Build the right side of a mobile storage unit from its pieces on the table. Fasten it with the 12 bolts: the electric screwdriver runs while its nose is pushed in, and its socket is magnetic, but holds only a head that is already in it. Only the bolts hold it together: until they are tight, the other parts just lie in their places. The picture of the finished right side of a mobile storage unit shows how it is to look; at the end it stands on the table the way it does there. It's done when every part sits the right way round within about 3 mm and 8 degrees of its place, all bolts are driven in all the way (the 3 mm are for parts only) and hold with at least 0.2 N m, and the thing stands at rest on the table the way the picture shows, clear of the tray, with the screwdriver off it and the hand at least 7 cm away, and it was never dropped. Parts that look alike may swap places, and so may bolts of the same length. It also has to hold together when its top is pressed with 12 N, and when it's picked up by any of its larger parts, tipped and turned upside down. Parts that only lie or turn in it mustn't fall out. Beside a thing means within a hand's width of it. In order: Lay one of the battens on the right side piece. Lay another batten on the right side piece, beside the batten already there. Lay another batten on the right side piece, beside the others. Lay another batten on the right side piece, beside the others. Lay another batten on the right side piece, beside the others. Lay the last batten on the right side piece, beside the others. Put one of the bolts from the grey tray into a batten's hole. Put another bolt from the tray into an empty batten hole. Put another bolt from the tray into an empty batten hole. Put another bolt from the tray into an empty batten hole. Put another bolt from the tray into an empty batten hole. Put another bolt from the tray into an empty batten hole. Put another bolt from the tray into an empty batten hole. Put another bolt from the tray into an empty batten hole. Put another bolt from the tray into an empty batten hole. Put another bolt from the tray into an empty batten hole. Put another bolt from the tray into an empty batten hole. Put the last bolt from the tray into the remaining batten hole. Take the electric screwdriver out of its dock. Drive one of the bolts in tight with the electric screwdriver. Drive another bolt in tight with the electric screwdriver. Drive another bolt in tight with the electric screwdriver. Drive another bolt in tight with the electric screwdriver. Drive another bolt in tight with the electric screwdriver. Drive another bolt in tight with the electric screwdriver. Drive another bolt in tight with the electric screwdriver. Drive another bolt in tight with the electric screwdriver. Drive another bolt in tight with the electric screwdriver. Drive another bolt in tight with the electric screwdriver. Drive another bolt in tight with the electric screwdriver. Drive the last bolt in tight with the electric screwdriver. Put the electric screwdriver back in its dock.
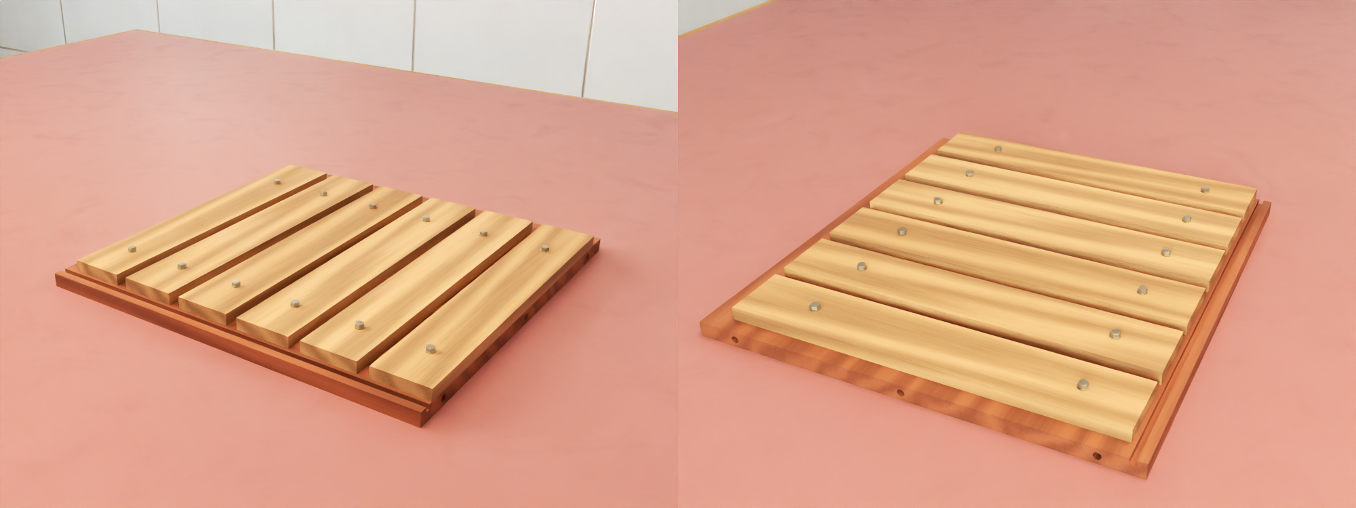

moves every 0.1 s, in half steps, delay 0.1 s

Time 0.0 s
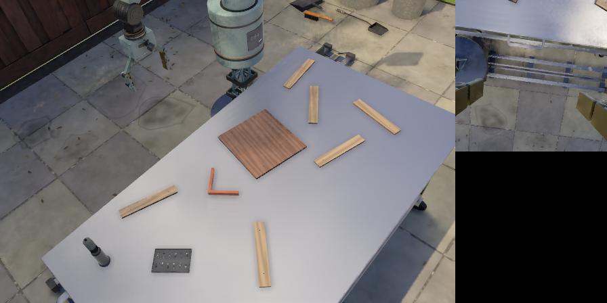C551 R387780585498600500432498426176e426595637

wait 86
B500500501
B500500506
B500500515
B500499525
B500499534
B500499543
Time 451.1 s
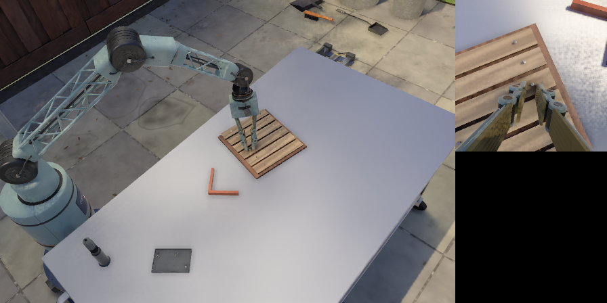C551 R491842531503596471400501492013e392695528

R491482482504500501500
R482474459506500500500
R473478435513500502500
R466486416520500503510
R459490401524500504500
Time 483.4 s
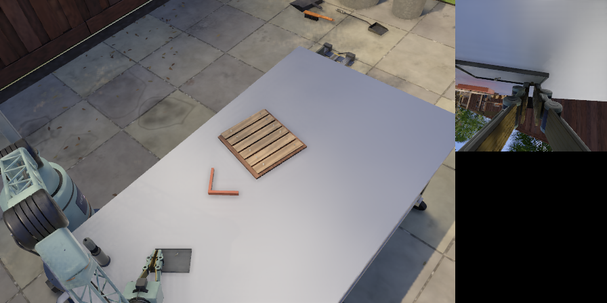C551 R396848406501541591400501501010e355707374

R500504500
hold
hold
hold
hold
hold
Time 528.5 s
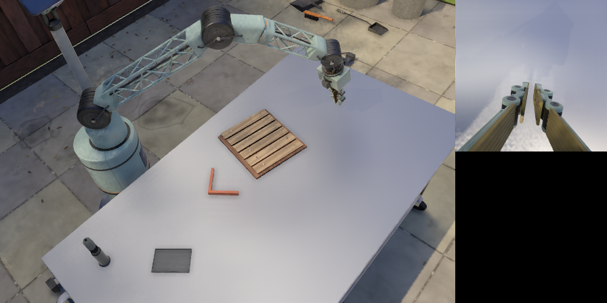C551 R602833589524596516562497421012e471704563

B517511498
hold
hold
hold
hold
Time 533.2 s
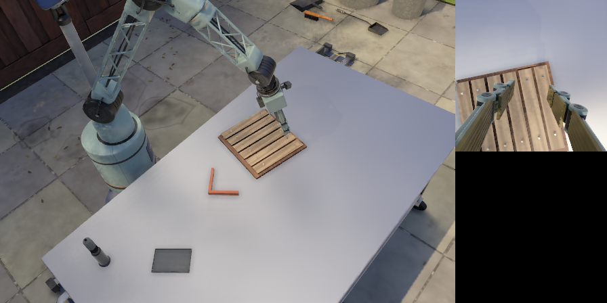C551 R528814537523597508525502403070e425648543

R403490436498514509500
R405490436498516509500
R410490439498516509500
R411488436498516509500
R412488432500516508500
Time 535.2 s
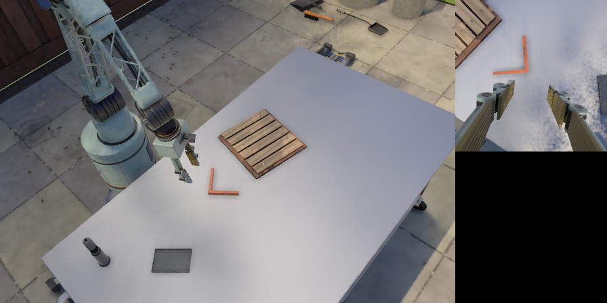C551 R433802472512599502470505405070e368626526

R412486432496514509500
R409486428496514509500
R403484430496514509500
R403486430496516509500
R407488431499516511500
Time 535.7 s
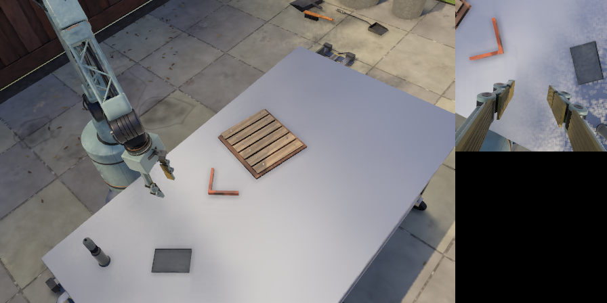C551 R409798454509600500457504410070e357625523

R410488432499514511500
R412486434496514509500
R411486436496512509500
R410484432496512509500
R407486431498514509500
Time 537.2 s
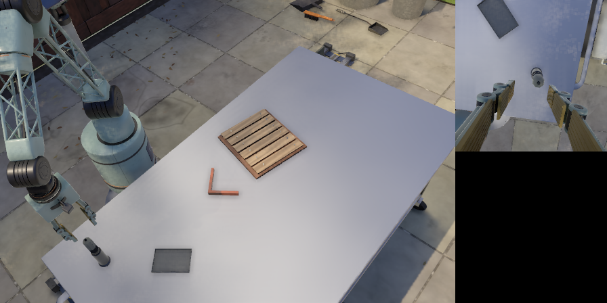C551 R343791409500600500432501426070e337630502

hold
hold
hold
hold
hold
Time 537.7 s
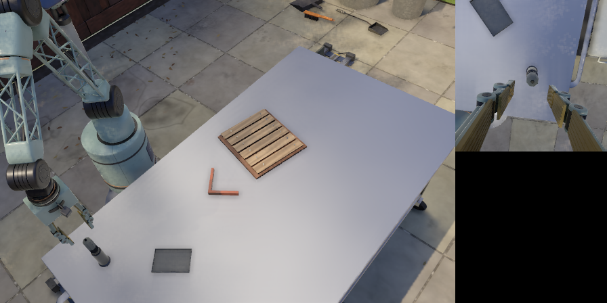C551 R341792407498600499432498427070e336631500

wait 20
R500502500500500500488
R503514495
R507530488
R506552486500498500500
R504570491500496500500
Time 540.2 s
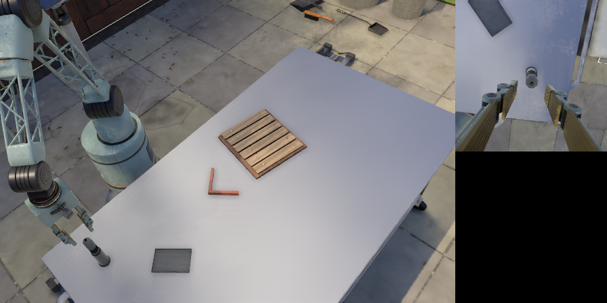C551 R342795406498600499432498427058e337632497

R501580496500494500500
R502576499
R501562502498496499500
R499550502
R498538501
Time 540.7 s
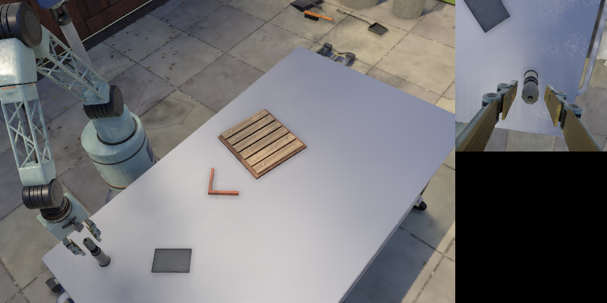C551 R343813405498600500435499424058e338638484

R501530502
R501518502
R501506502
hold
hold
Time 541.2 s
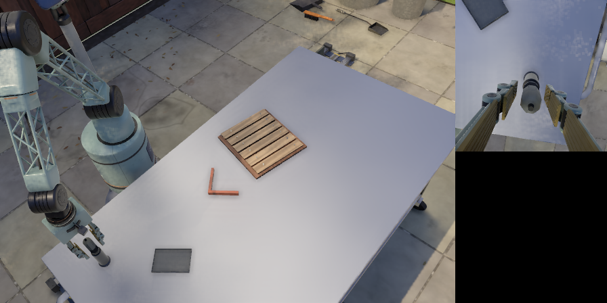C551 R343820406499600500435499424058e338640480

R500500500500500500460
R500500500500500500460
R500500500500500500460
hold
R499500498500500500472
hold
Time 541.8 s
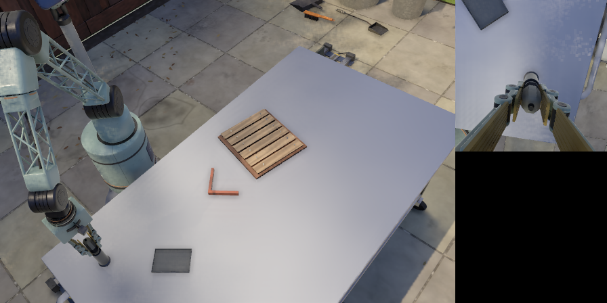C551 R343820406499600499435499424030e338640480

hold
hold
R500500500
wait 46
R499488498
R499470498
R498442499
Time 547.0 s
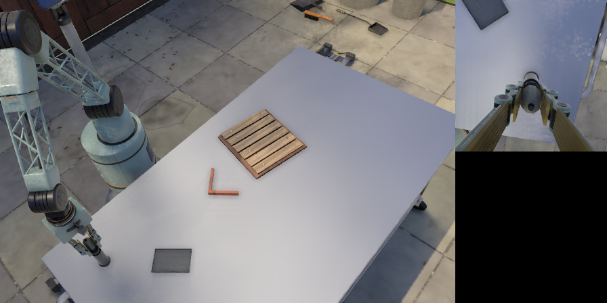C551 R343820406499600499435499424030e338640480

R499420502
R501406504
R504400501
R517418508
R533450520
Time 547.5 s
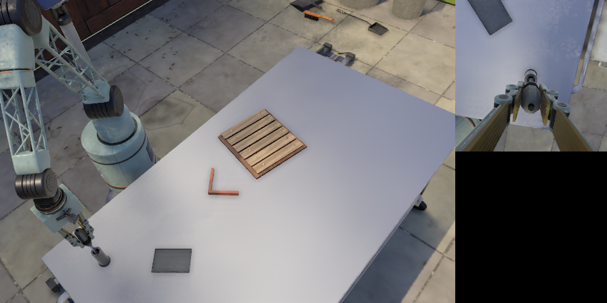C551 R343799406499600498435498424030e337633495

R556484536
R577500551
R591506557
R594506558
R593506557
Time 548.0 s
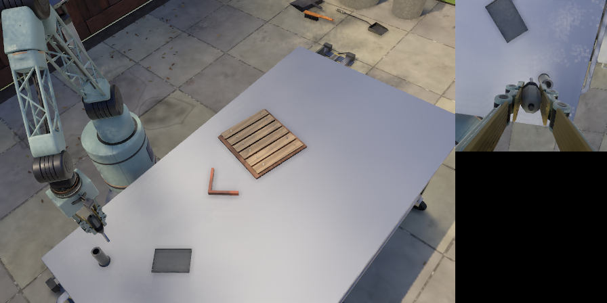C551 R358794415497600498435497424030e343629505

R591508557
R593508557
R593502557
R597502555
R597508555
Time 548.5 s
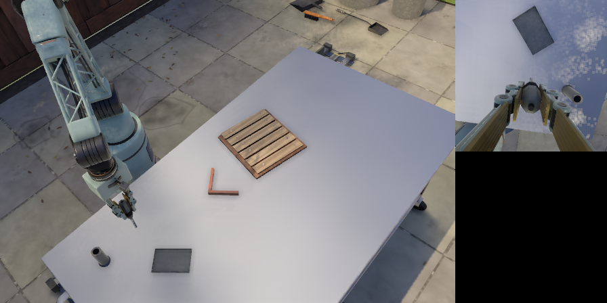C551 R382796430497600498435496424030e352627512

R597512555
R594510558
R592510559
R590510560
R594512558
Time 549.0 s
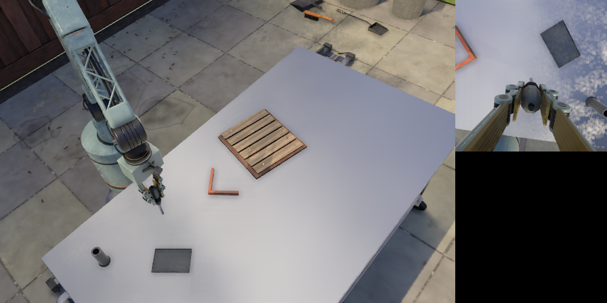C551 R406798444497600498435496424030e361627517

R595510556
R595514556
R592516559
R592518561
R594514560
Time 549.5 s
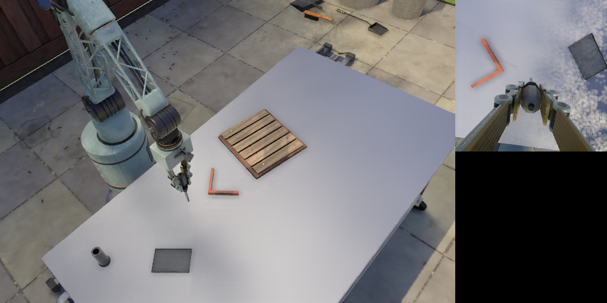C551 R430802459497600498435496424030e373629520

R596510560
R596506560503500497500
R596506560
R598504559
R599504561
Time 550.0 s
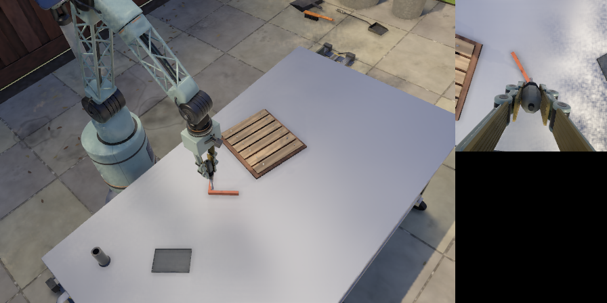C551 R455805474496600498435496424030e387632523

R597502562
R593504563
R592506561
R590506560
R587510558
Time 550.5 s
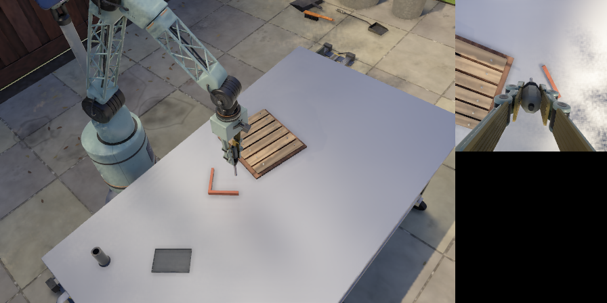C551 R479806490497600498435496424030e401637528

R584508553
R578506546
R567504539
R559506531
R544512523
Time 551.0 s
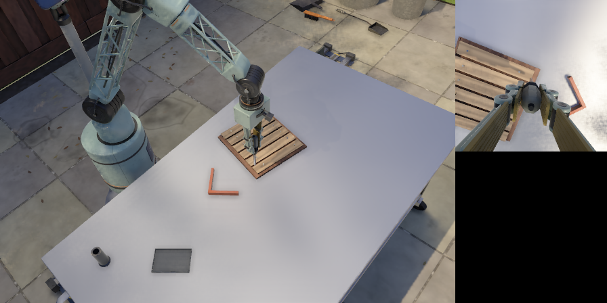C551 R499808503497600498435496424030e414643533

R529516515
R514516506
R507506502
hold
hold
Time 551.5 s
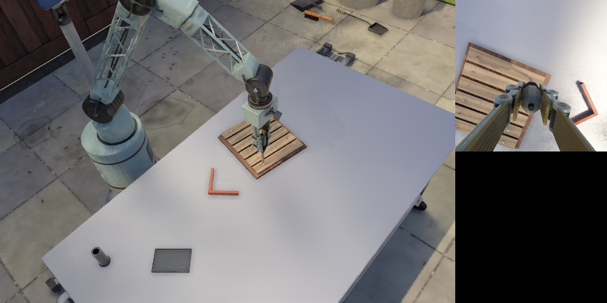C551 R506811507498600499435498424030e420646534

hold
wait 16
R500500500
R500504500
R500506500
R500506500
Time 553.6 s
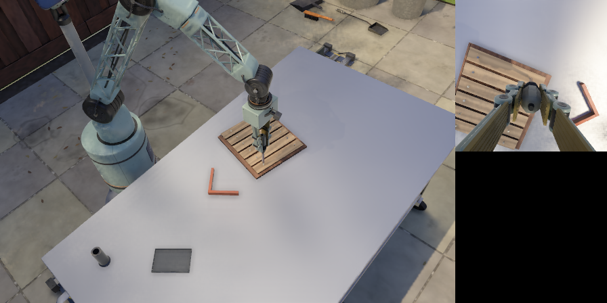C551 R506812507498600499435498424030e420646533

R501504502
R501504502
hold
hold
hold
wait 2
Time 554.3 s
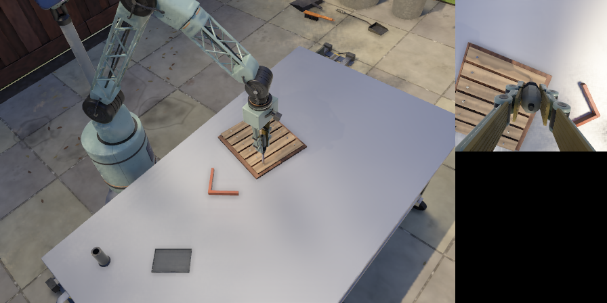C551 R506813507498600499435498424030e421646533

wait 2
R500502500
R499506502
R499510502
R500510500
R500510500
R500512500
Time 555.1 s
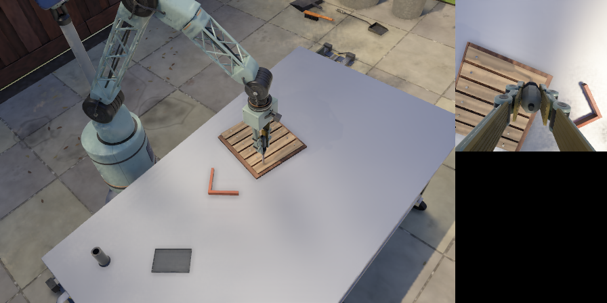C551 R506815507499600499435498424030e421647533

hold
hold
hold
R498508499
hold
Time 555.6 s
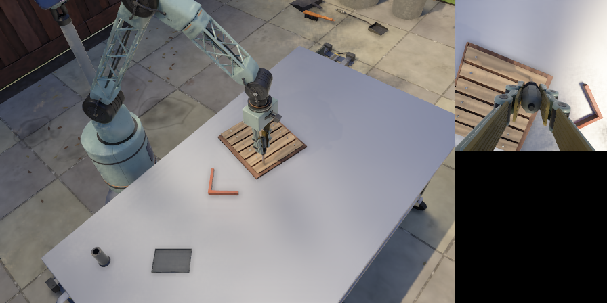C551 R506815507499600499435498424030e422647533

R499508498
R500508500
R500508500
R500508500
hold
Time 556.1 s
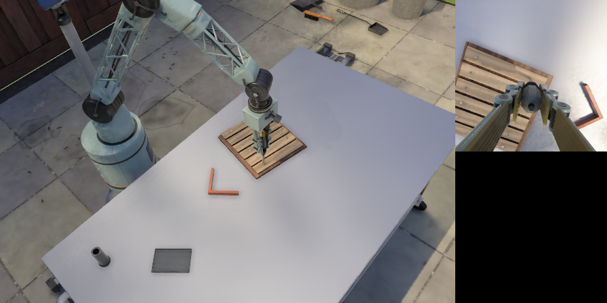C551 R506816507498600499435498424030e422648533

hold
R500508500
hold
hold
R499510498
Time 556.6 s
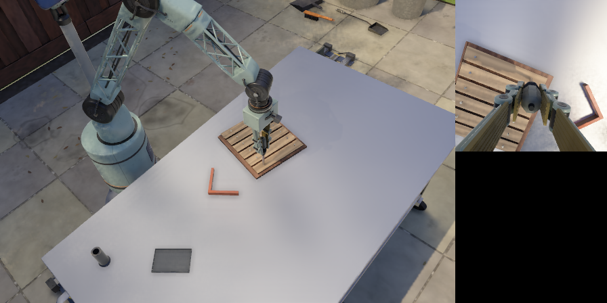C551 R506816507498600499435498424030e422648533

hold
R500508500
hold
hold
R499508498
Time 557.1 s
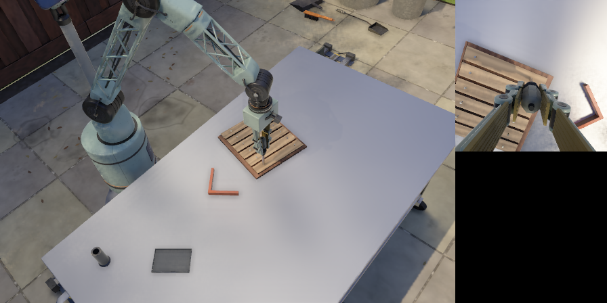C551 R506816507498600499435498424030e423648533

R499510498
hold
R500508500
hold
hold
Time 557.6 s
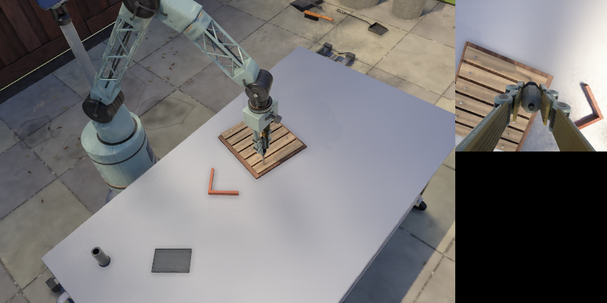C551 R506817507498600499435498424030e423648533

hold
R500508500
hold
hold
hold
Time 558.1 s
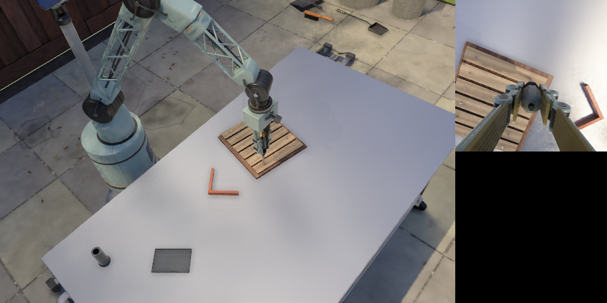C551 R506817507498600499435498424030e423648533

R500508500
hold
hold
R499508498
hold
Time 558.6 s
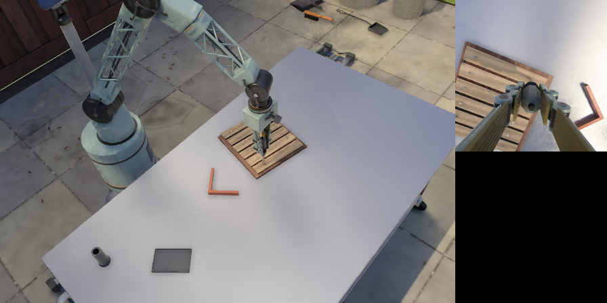C551 R506817507498600499435498424030e423648533

R500510500
hold
R500508500
hold
hold
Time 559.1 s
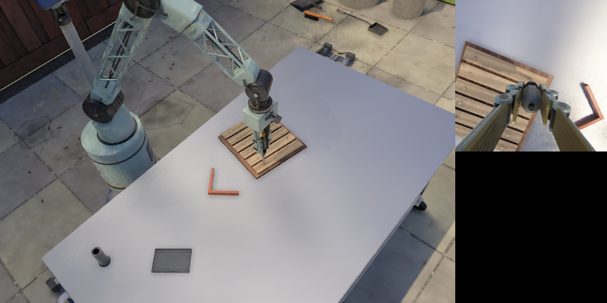C551 R506817507498600499435498424030e423648533

R500508500
hold
R500508500
hold
hold
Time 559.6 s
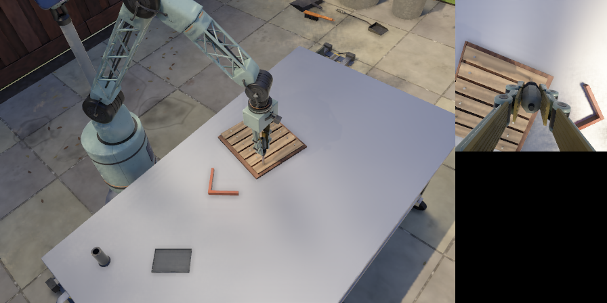C551 R506817507498600499435498424030e423648533

R499508498
hold
R500508500
R500508500
hold
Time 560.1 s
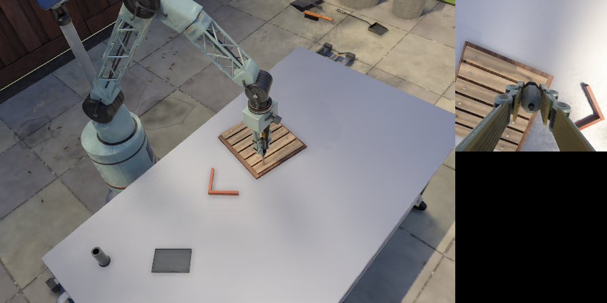C551 R506817507499600499435498424030e423648532

hold
R500508500
R500510500
hold
hold
